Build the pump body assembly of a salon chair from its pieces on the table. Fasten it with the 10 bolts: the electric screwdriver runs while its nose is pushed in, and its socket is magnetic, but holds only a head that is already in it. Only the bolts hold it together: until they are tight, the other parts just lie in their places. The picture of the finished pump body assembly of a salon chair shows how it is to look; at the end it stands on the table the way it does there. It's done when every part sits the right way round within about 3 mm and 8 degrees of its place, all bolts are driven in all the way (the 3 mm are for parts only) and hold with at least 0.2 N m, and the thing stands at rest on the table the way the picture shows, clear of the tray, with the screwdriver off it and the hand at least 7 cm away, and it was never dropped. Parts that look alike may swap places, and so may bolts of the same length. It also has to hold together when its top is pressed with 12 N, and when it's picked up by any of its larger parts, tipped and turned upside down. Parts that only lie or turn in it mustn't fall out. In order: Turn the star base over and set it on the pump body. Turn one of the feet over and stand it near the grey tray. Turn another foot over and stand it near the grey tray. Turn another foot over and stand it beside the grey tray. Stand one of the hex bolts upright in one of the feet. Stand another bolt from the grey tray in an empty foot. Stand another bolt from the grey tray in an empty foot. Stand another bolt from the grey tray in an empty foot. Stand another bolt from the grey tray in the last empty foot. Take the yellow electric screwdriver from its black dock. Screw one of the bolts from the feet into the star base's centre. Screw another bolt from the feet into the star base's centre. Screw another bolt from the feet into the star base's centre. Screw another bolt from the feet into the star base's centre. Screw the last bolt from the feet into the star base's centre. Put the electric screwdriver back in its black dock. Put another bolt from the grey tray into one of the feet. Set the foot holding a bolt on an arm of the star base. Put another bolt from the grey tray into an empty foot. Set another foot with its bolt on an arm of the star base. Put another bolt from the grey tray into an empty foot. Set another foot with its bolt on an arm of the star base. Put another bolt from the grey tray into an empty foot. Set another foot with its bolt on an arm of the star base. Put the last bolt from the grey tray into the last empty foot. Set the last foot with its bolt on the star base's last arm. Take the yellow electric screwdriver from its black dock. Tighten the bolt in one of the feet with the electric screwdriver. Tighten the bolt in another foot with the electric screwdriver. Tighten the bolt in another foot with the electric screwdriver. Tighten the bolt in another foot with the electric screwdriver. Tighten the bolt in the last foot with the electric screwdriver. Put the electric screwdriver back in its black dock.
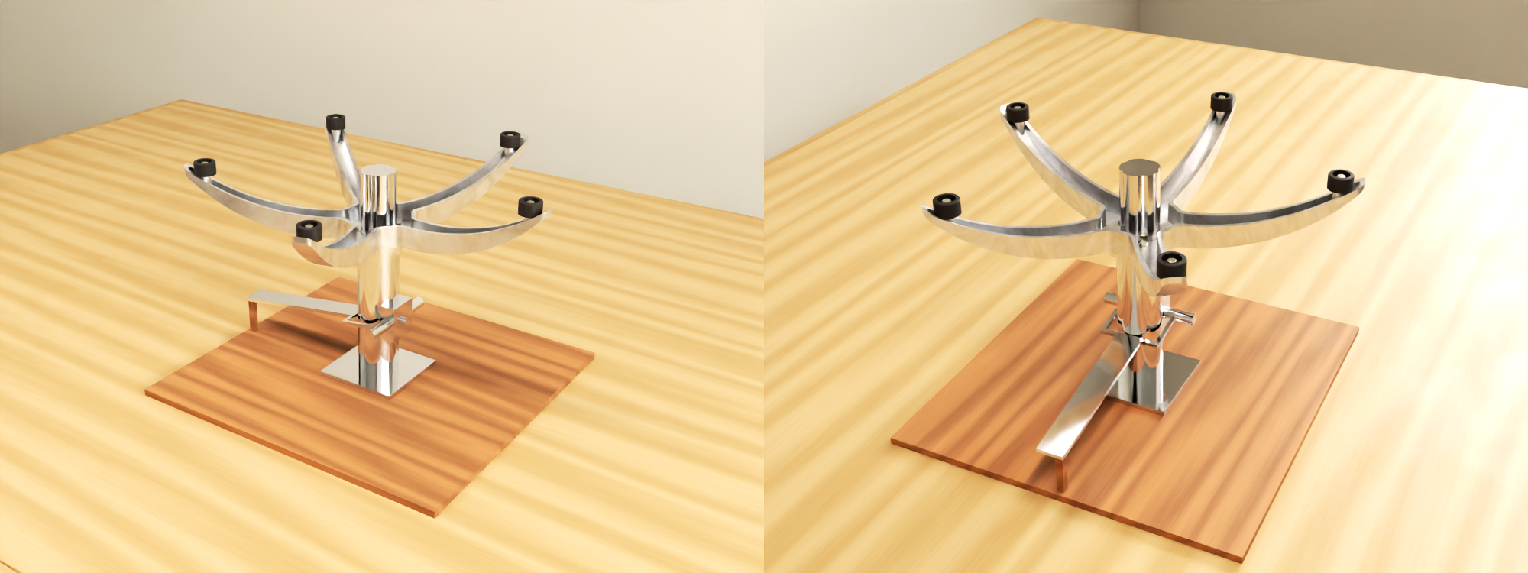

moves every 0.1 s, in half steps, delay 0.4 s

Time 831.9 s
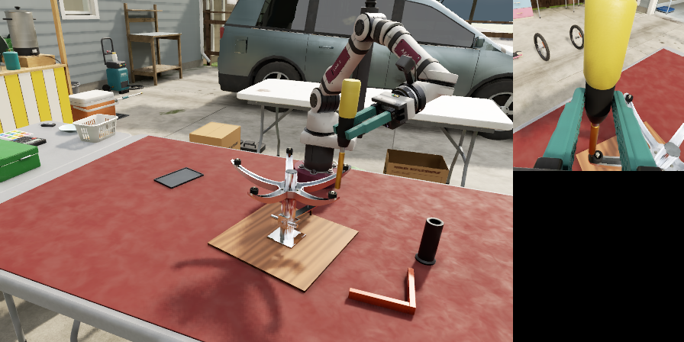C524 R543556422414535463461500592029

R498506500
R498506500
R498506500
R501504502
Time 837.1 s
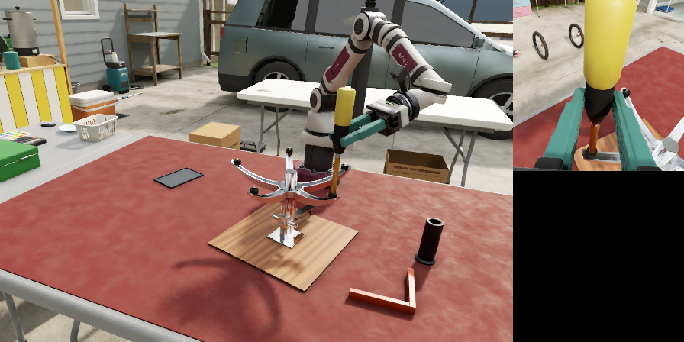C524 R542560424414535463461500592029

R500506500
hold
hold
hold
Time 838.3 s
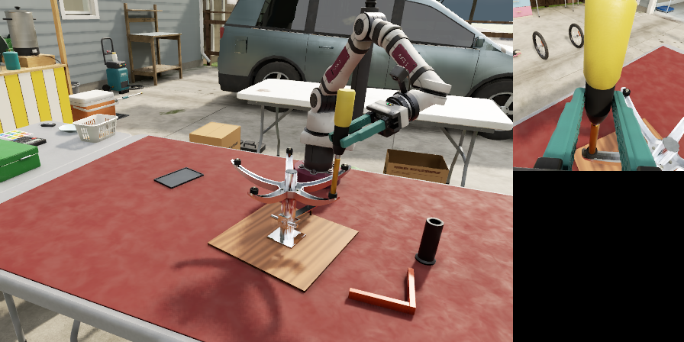C524 R542561424414535463461500592029

R500506500
hold
hold
hold
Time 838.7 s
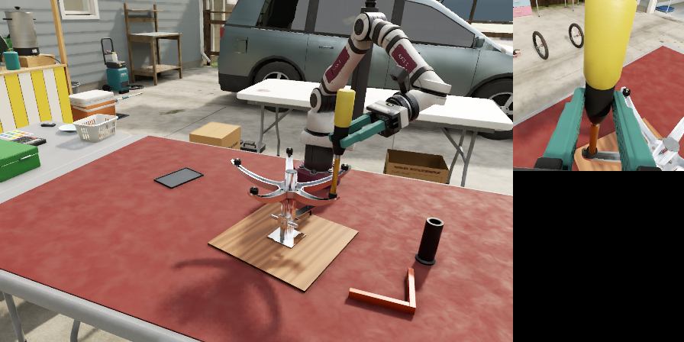C524 R541561424414535463461500592029

R498506500
hold
hold
hold
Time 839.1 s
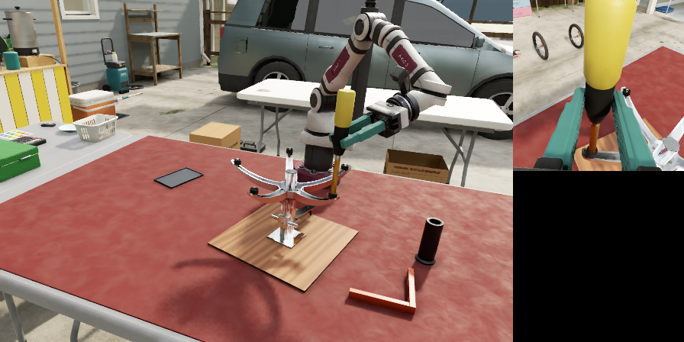C524 R542561424414535463461500592029

hold
R498506500
hold
R500506500
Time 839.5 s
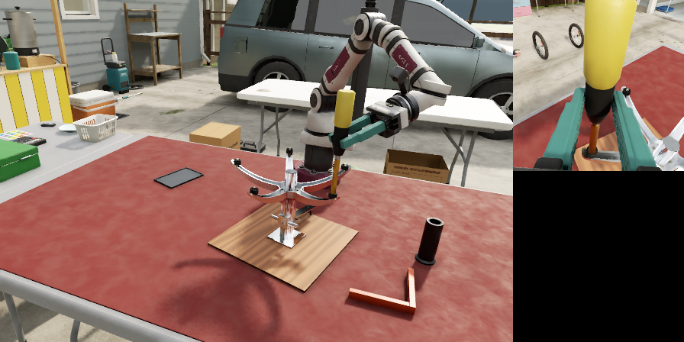C524 R542561424414535463461500592029

R500506500
hold
hold
hold
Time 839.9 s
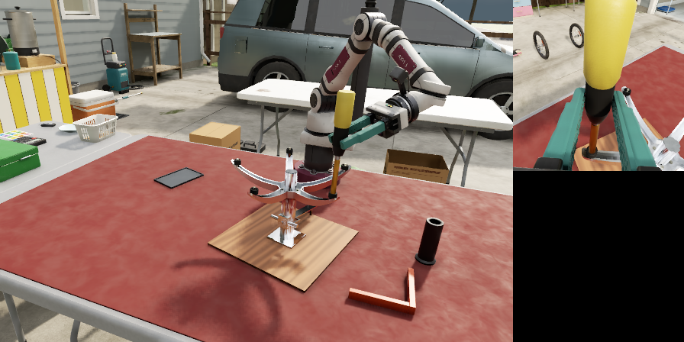C524 R541561424414535463460500592029

hold
hold
hold
hold
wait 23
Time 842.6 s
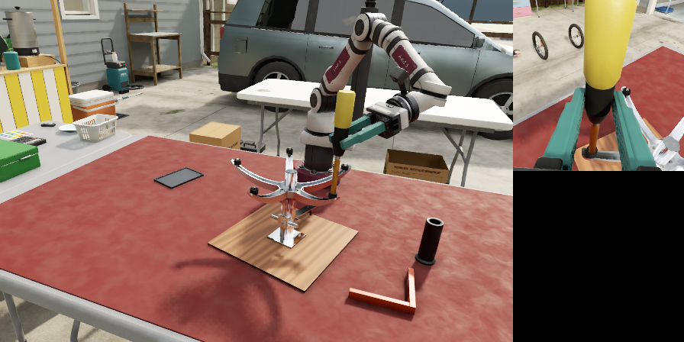C524 R542561424414535463461500592029

hold
hold
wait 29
R498502500
R498500500
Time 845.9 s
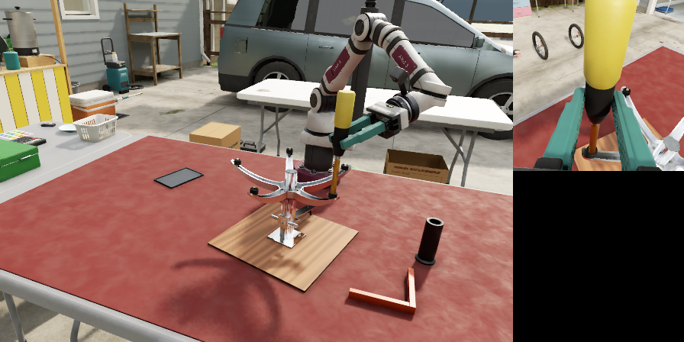C524 R542561424414535463461500592029

R500496500
R500490500
R500484500
R498474500
R492468500
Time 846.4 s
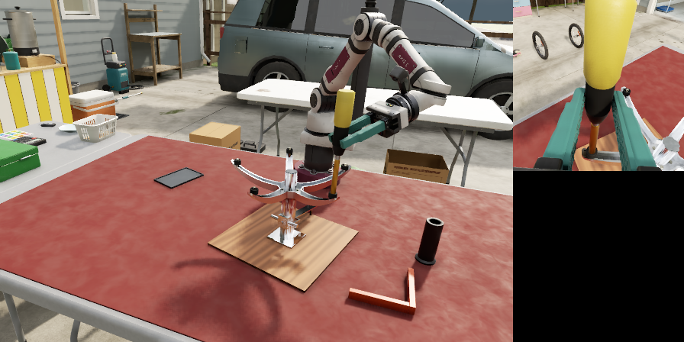C524 R541561424414535463461500592029

R480468499500502502500
R459476498500508502500
R437486496500514500500
R415490495500520500500
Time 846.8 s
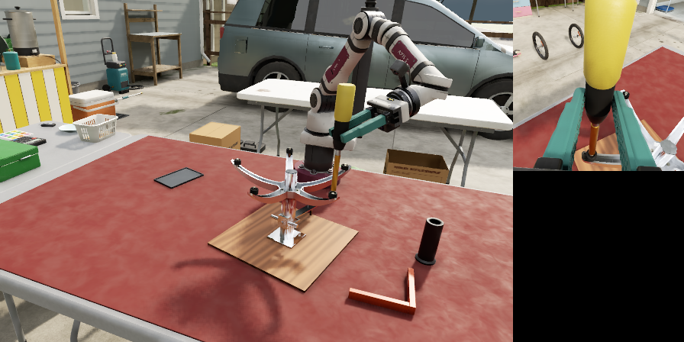C524 R541558424414535464461500592029

R398490495500524502500
R391488497500526502500
R393488498500526502500
R408488495498522501500
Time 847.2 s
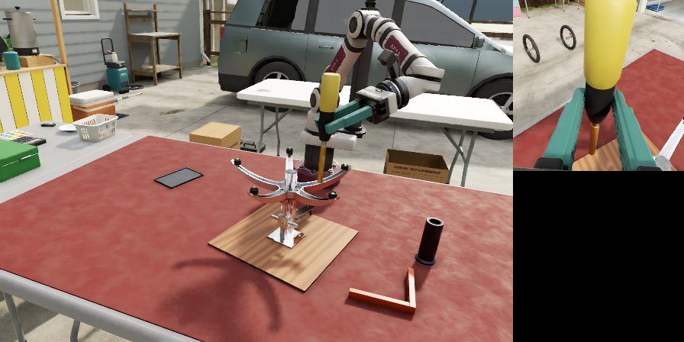C524 R531553423412536470468500595029

R427494496498516501500
R451506498500508502500
R469516498
R486524499
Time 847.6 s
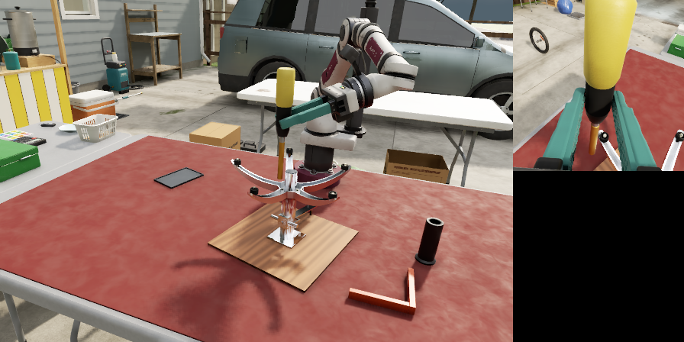C524 R509551422408536487486500599029

R494526499
R500518500
hold
hold
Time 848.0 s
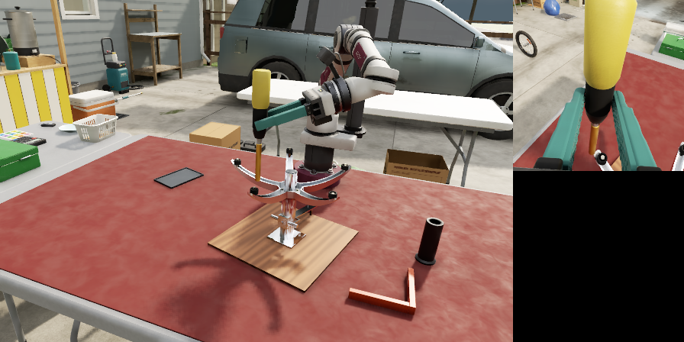C524 R500553422407535491491500600029

hold
hold
hold
hold
hold
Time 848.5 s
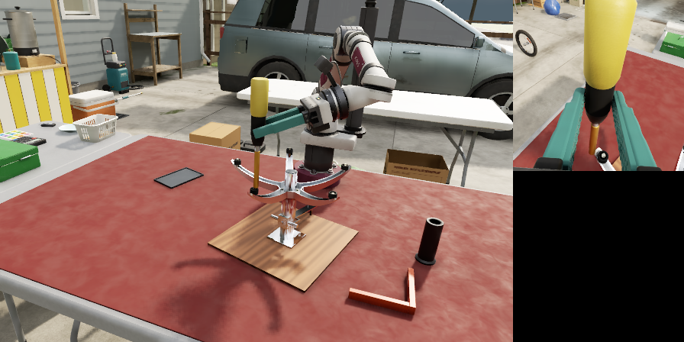C524 R499556422407535491491500600029

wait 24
R500498506
R498498516
R498500522
R498500526500502500500
R499504520
R499508510
R500510502
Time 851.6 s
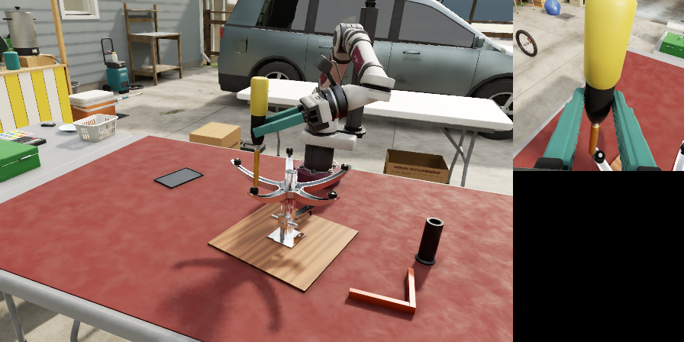C524 R499556424407535491490500600029

R498508500
R498506500
R498506501
R498504500
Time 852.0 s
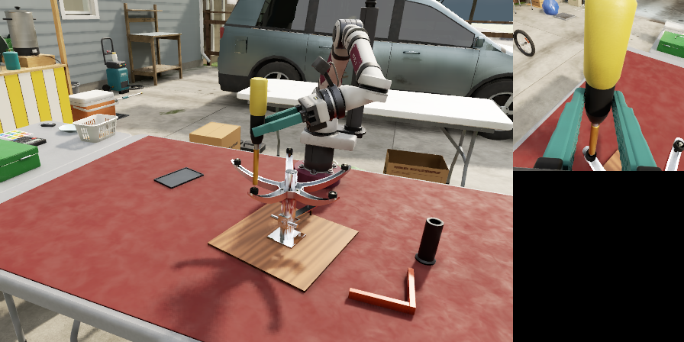C524 R499557427407535492491500600029

R499502498
hold
R499502498
hold
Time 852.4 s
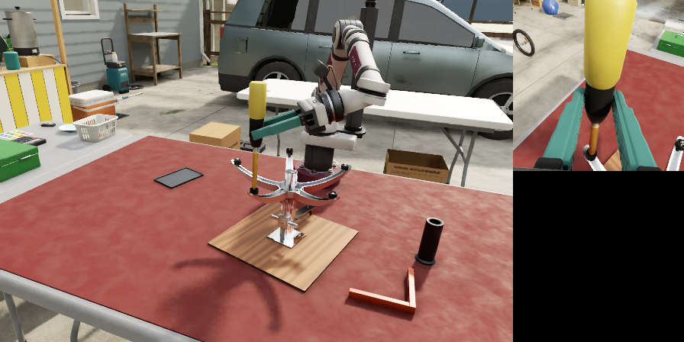C524 R499559427407535492491500600029

R500502498
hold
hold
hold
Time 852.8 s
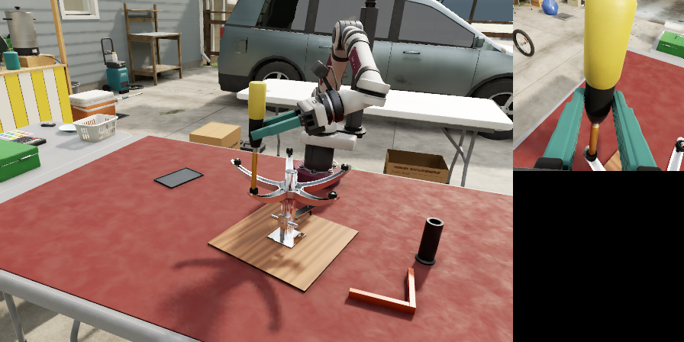C524 R498559427407535492491500600029

R501502502
hold
hold
hold
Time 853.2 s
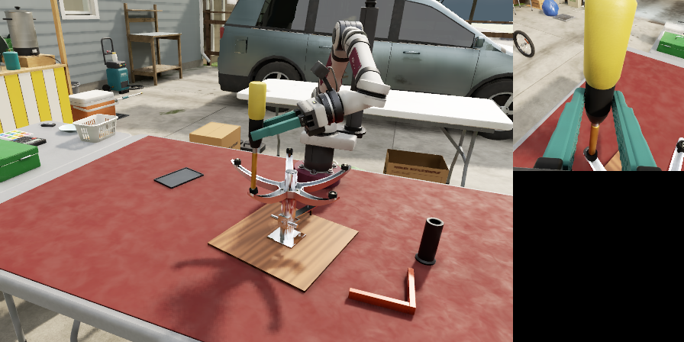C524 R498559427406534492491500600029

hold
hold
hold
hold
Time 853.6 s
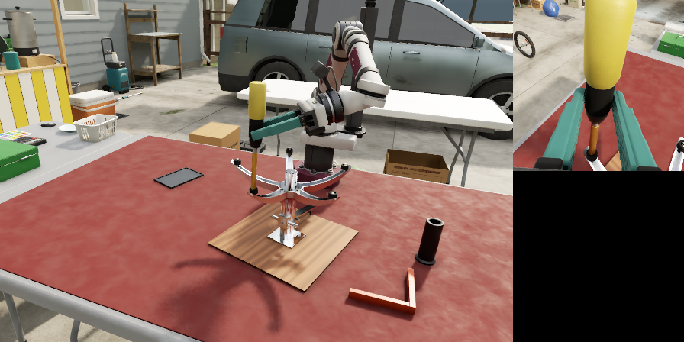C524 R498559427406534492491501600029

hold
hold
hold
hold
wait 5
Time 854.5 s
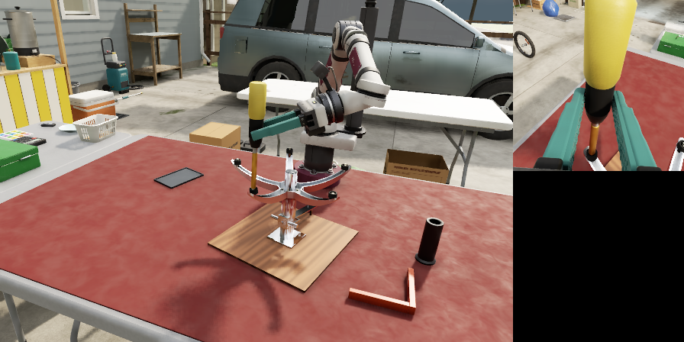C524 R498559427406534492491501600029

hold
R500500500
R500496500
R500492500
R500488500
R500486500500496500500
R500486500500490500500
R500484498500482502500
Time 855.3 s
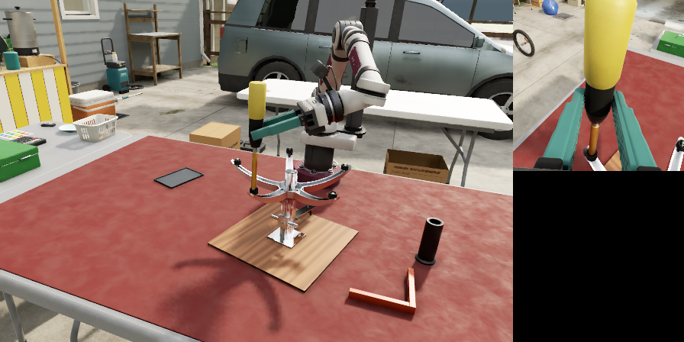C524 R498559427407535492491500600029

R501484496500474502500
R506488493500468500500
R509494488500466498500
R512498485500466500500
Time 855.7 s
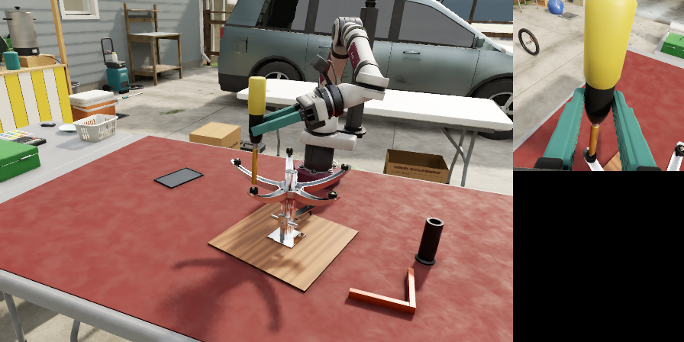C524 R498556427407535487487500599029

R512500485500468500500
R511500488500476500500
R509500490500484498500
hold
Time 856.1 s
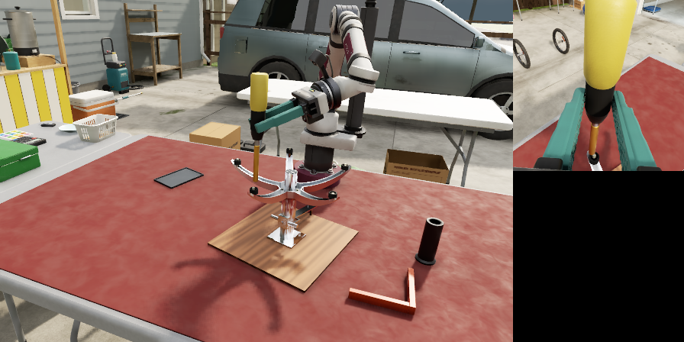C524 R500554425412535467465500594029

hold
R500498500
hold
hold
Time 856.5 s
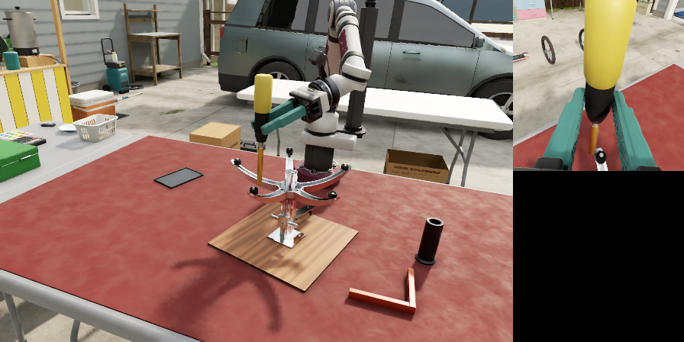C524 R502555422419535454450500587029

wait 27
R496502507
R490504514
R487506517
R487508517
R491510512
R495510505
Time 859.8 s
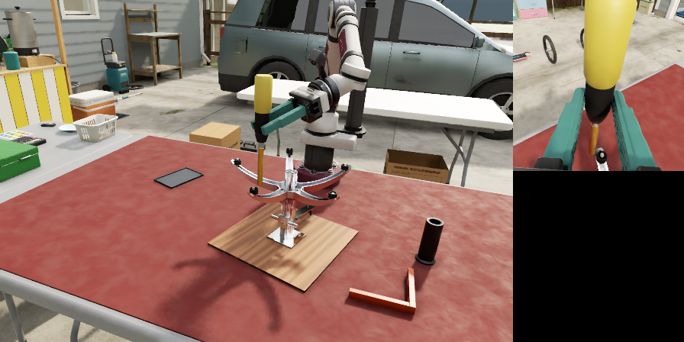C524 R502555422419536454450500587029

R498510500
R498508500
R498506500
R498506500
